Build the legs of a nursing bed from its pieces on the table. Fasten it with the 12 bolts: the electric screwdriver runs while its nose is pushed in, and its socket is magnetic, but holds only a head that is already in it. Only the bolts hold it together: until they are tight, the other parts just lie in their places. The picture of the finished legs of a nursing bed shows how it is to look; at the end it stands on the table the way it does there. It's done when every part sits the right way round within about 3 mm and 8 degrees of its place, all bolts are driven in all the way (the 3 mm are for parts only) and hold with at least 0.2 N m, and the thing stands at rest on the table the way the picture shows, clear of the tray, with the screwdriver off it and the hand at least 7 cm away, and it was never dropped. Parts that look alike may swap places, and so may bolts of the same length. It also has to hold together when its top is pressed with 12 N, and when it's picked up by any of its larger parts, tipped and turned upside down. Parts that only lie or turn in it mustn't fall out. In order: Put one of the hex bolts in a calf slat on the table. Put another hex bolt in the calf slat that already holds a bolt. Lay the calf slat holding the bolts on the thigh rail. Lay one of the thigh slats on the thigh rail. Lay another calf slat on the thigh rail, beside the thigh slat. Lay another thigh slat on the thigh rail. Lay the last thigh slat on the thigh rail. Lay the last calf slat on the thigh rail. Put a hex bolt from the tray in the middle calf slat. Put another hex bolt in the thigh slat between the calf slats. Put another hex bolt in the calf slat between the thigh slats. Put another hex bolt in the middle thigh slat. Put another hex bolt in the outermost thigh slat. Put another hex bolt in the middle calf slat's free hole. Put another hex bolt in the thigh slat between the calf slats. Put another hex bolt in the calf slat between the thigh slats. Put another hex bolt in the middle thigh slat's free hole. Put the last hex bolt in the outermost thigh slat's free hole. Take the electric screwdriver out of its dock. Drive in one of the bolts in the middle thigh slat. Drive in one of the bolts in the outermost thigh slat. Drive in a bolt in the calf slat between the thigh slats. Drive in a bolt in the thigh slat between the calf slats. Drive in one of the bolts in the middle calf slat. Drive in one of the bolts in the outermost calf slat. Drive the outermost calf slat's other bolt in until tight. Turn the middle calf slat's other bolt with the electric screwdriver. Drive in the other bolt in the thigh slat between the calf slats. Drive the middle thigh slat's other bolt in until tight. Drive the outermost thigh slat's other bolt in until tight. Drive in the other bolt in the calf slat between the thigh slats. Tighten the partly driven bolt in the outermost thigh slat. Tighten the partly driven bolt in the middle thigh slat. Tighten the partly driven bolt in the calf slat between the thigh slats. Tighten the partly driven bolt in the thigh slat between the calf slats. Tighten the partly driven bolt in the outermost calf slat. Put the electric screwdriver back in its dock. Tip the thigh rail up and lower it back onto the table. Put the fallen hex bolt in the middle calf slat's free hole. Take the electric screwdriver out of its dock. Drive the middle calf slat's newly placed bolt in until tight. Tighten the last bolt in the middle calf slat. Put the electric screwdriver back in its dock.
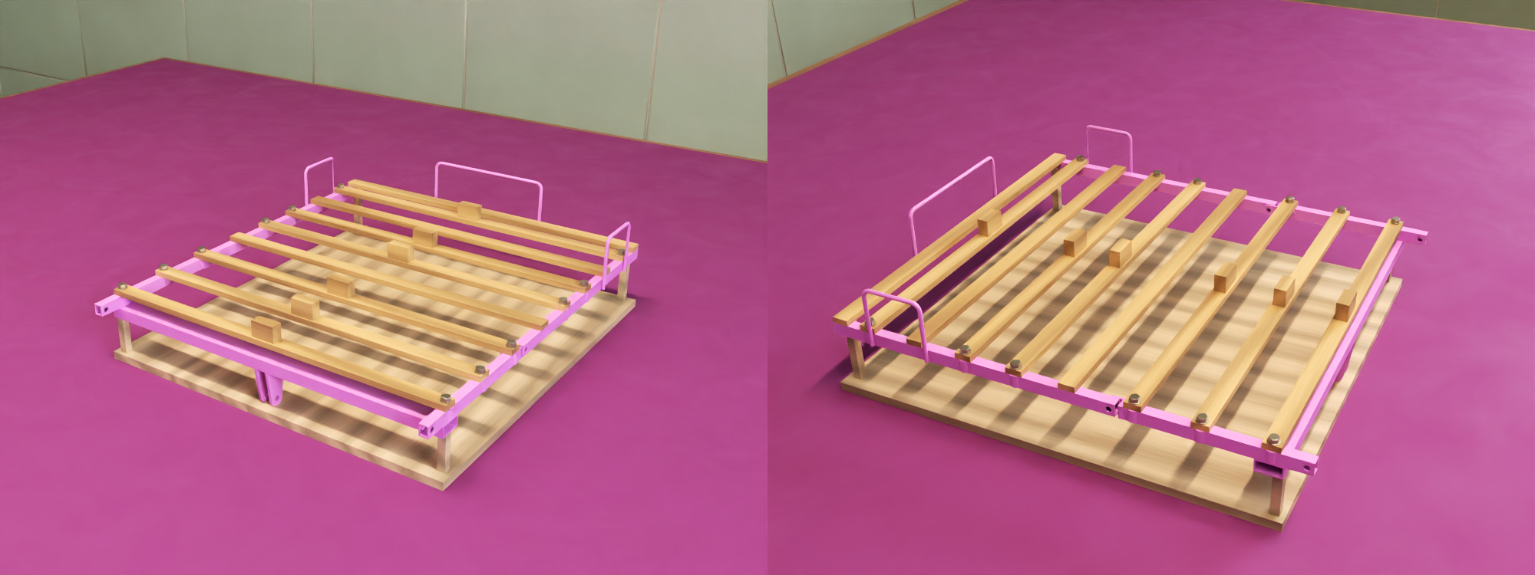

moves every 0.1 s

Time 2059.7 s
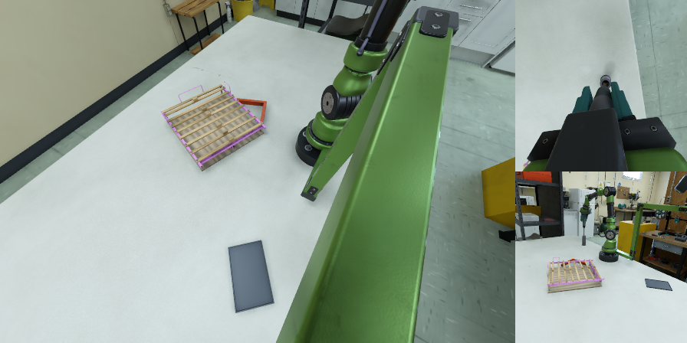C561 R612566438517594529585500448035e560500358

R475479519500494500500
R463488525500492499500
R456493527500490500500
R451496526500489500500
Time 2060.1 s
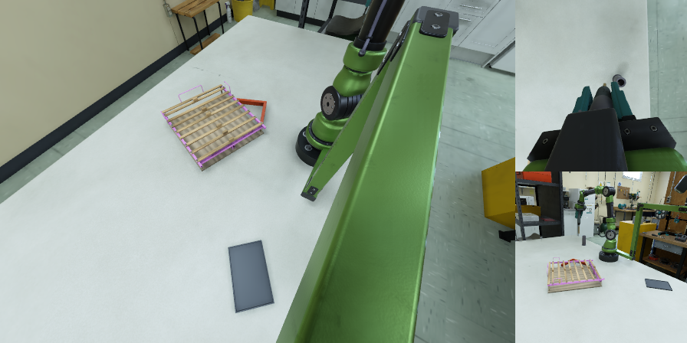C561 R598560448514594530591500458035e559500359

R450498524500489500500
R449498522501490500500
R449497520501490500500
R448499517500490500500
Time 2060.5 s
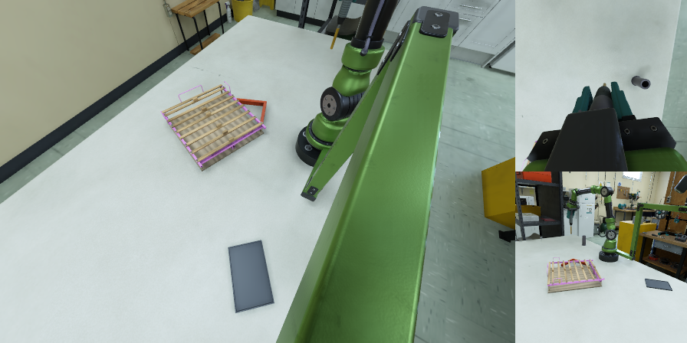C561 R576559457510594533596500472035e555501363

R446501513500490501500
R445502509500490501500
R444501507500490500500
R444500504500490500500
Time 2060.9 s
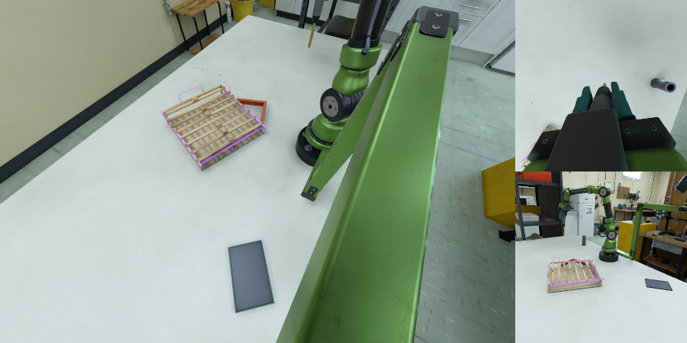C561 R553560462505594533599500486035e551502365

R445499502500490500500
R446500499500490500500
R446501496500490500500
R446502493500490500500
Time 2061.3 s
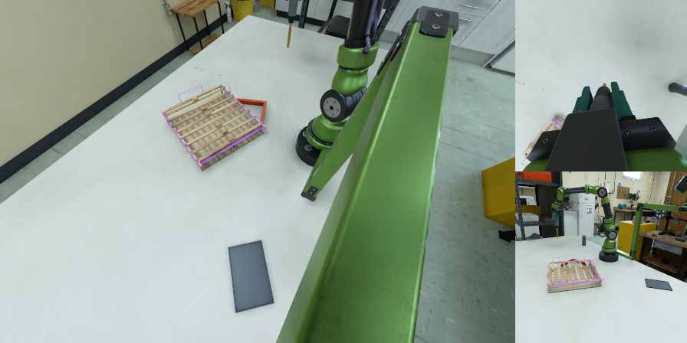C561 R532560462501594534600500499035e547502366

R446501491500491500500
R448501489500491500500
R450501487500491501500
R450501484500491501500
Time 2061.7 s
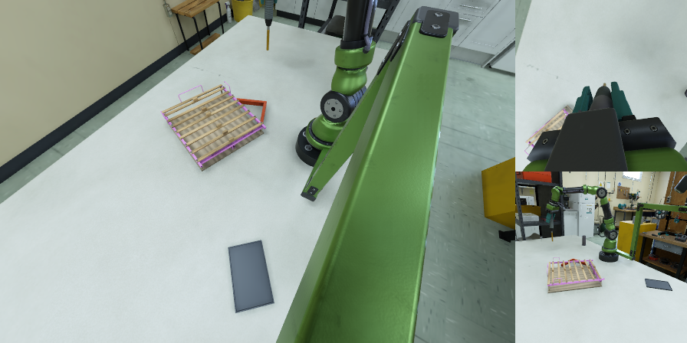C561 R510561458496594534599499513035e542503367

R448502480500491500500
R448502477500491500500
R451502475500491500500
R452502473500491500500
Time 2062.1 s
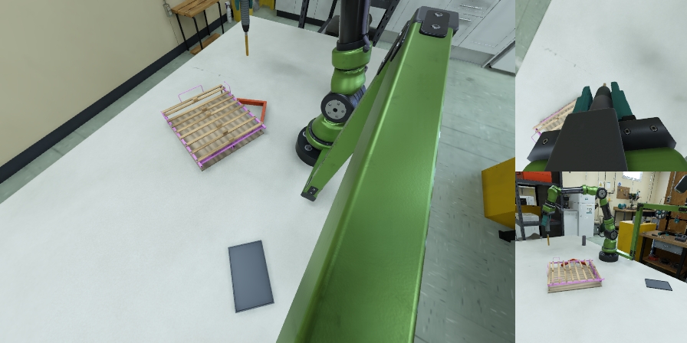C561 R488562449492594533597500526035e537504366

R453502472500490500500
R455501470499490500500
R457502467499491500500
R459502465500492501500
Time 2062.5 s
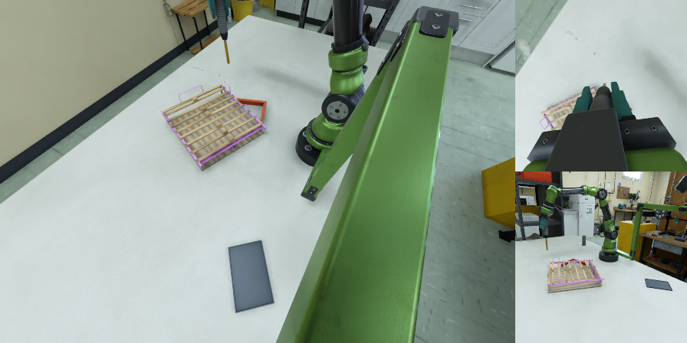C561 R466564435487594531591499540035e531506365

R460503462500491501500
R461503461500491500500
R463504460500491500500
R466505459500491500500
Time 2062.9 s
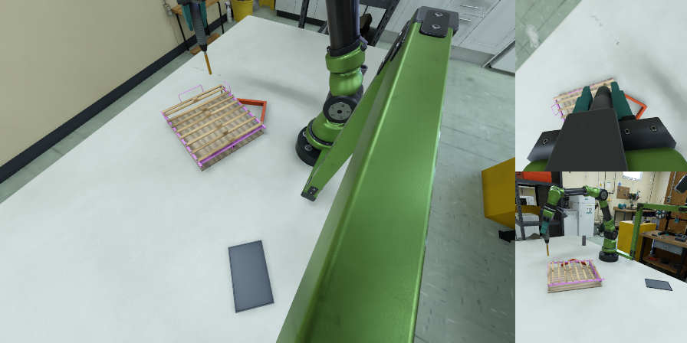C561 R450565418483594529585499552035e526507362

R468506457500491500500
R470506455500492500500
R470508454500491500500
R472508452499491500500
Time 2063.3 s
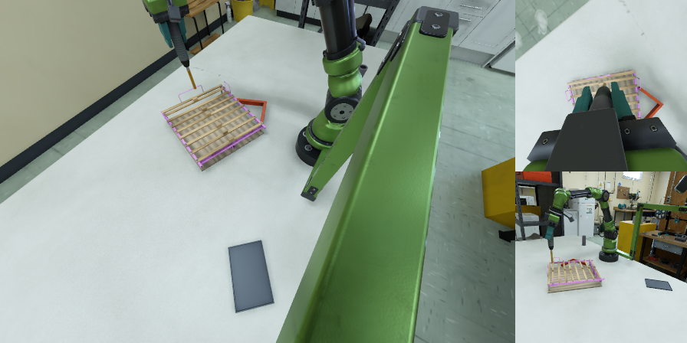C561 R437569400479594527578499562035e521509358

R475507451499492500500
R478506450500492500500
R481507448500492500500
R484509452500492500500
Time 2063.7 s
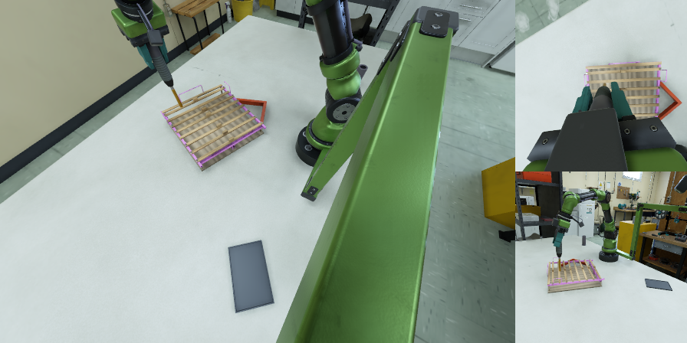C561 R427572378477594524570499571035e517511353

R487510460500493500500
R492508474
R496505487
R499503497
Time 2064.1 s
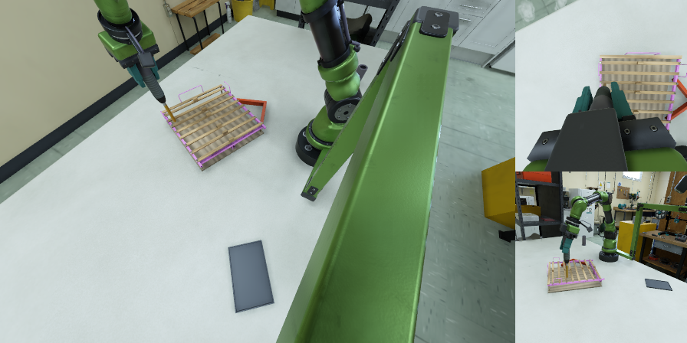C561 R423575366475594523566499576035e515512349

R500500499500499500500
hold
hold
hold
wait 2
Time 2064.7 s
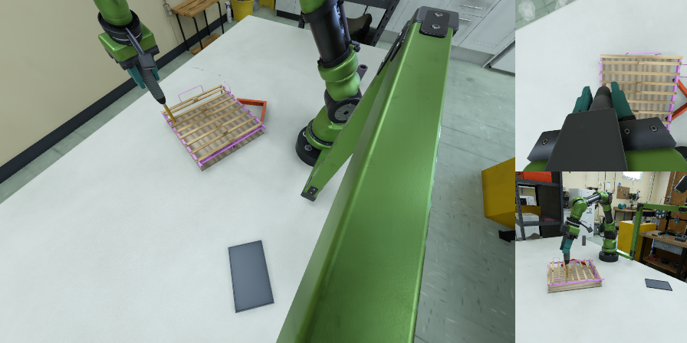C561 R423576366475594523565499576035e515512349

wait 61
R498500499500501500500
R496500498500502500500
R494501498500503500500
R493501497500503500500
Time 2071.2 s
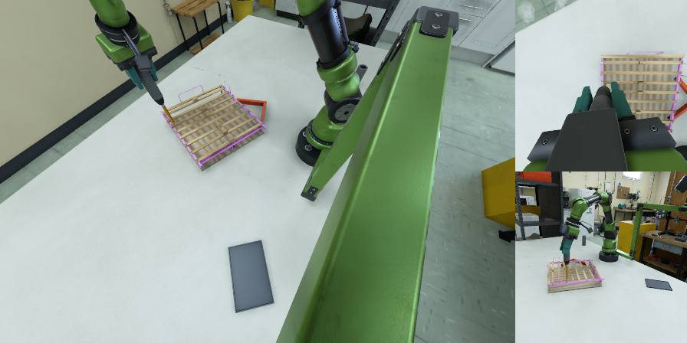C561 R422576365475594523566499575035e513513349

R494502498500503500500
R496501499
R499501500
R500501499
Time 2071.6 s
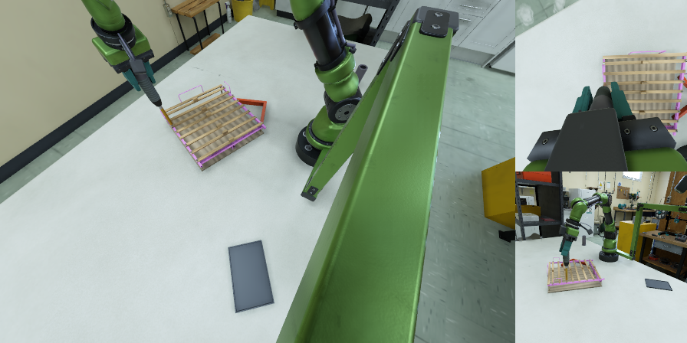C561 R420577365476594524569499573035e511515348

R500501500
R500501500
R500501500
hold
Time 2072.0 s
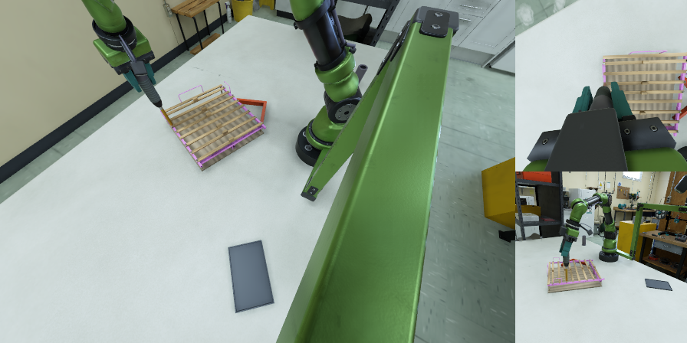C561 R420578365476594524569499573035e511515348

hold
R499499501
R498499501
R498499501
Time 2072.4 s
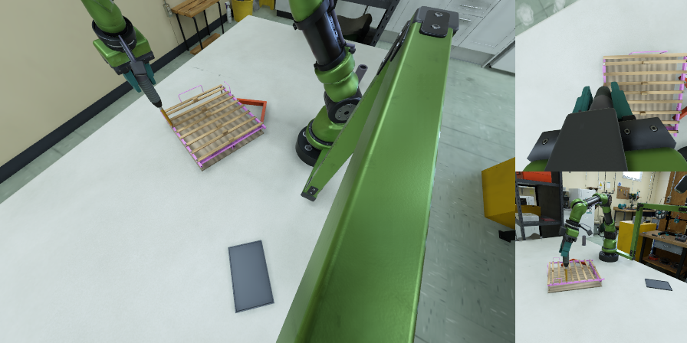C561 R419578365476594524569499573035e510515349

R499499500
hold
R501500499
hold
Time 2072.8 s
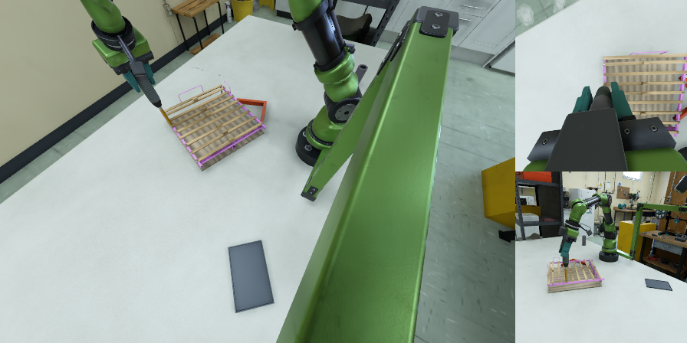C561 R419578365476594524569499573035e510515348

hold
R500499500
hold
hold
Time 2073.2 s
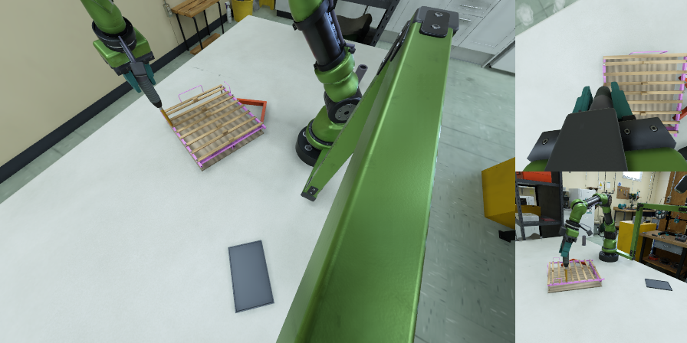C561 R419578365476594524569499573035e510515348

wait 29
R500500500
R500501500
R501502500
R501503500
R501505500
R501506500
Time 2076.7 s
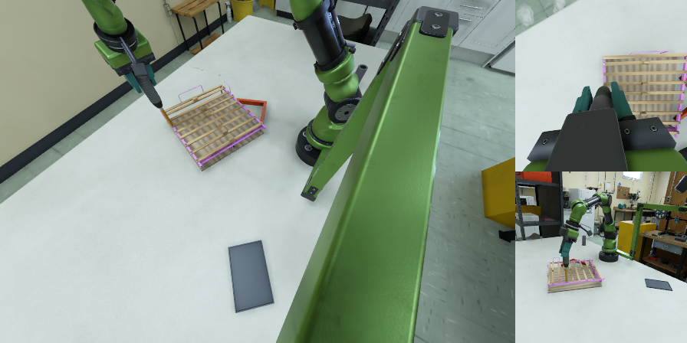C561 R420579365476594524569499573035e511515348

hold
R500505500
hold
hold
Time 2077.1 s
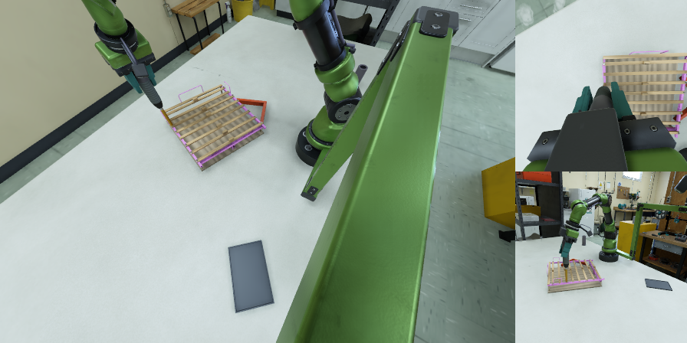C561 R420579365476594524569499573035e510515348

hold
hold
hold
R500505500
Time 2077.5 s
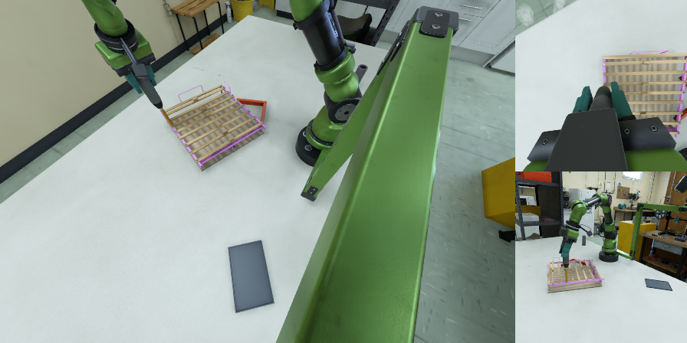C561 R420579365476594524569499573035e510515348

hold
hold
hold
hold
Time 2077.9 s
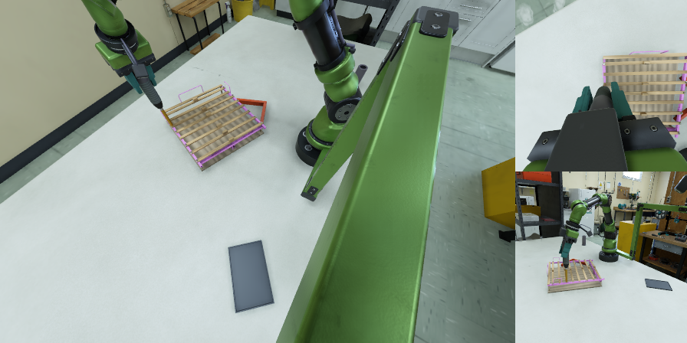C561 R419579365476594524569499573035e510515348

hold
hold
hold
hold
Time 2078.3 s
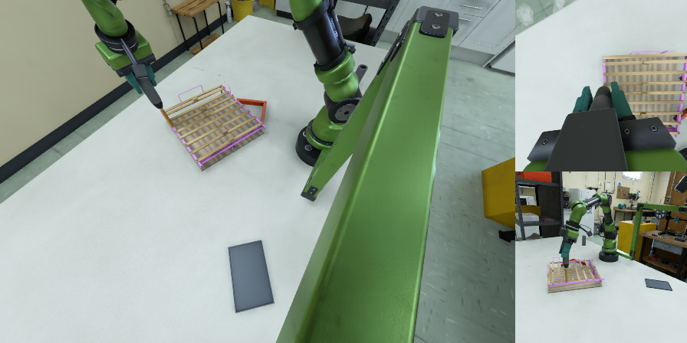C561 R419579365476594524569499573035e510515348

R500505500
hold
hold
hold
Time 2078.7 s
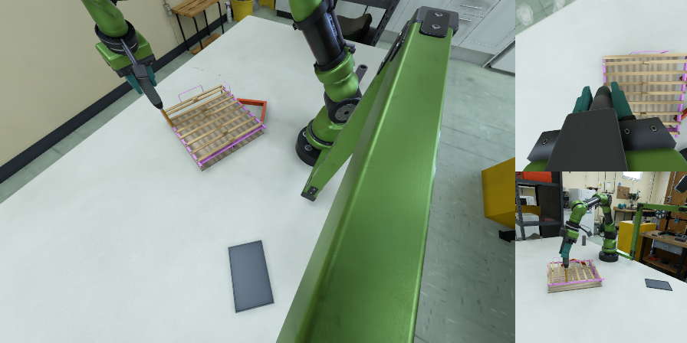C561 R419580365476594524569499573035e510515348

hold
R500505500
hold
hold
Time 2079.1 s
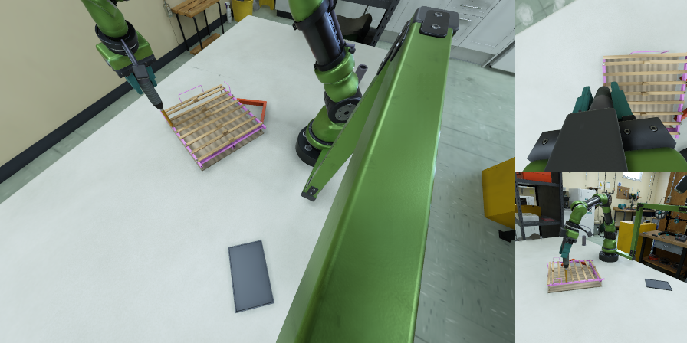C561 R419580365476594524569499573035e510515348

hold
hold
hold
hold
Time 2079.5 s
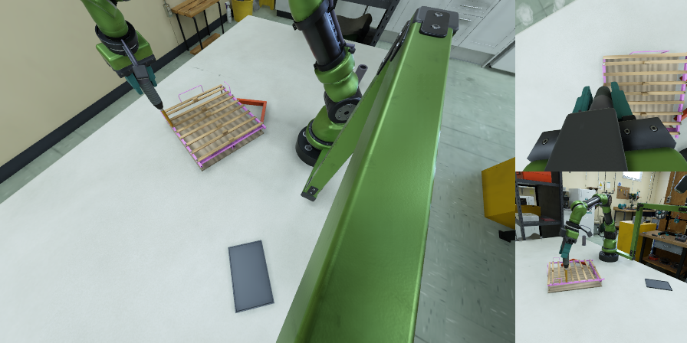C561 R419580365476594524569499573035e510515349

hold
hold
R500505500
hold
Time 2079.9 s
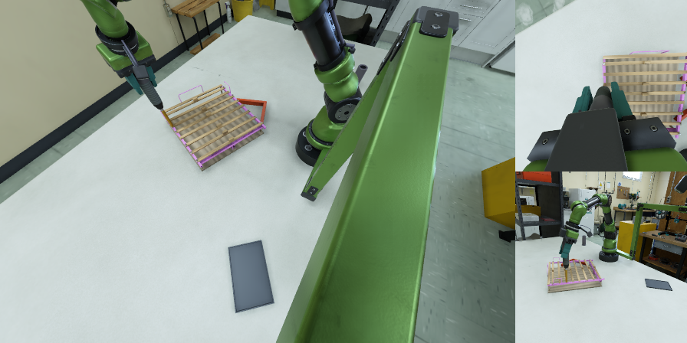C561 R419580365476594524569499573035e510515348

hold
hold
hold
hold
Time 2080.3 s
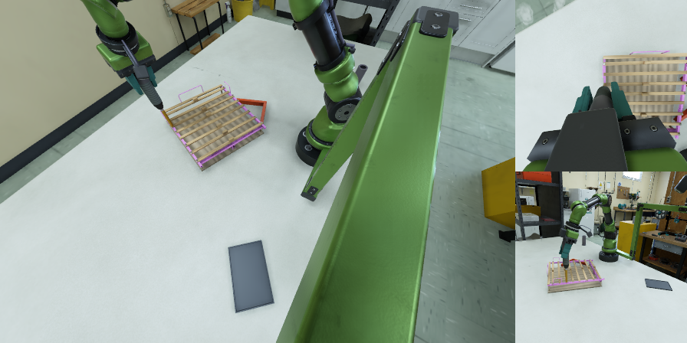C561 R419580365476594524569499573035e510515349

hold
hold
hold
hold
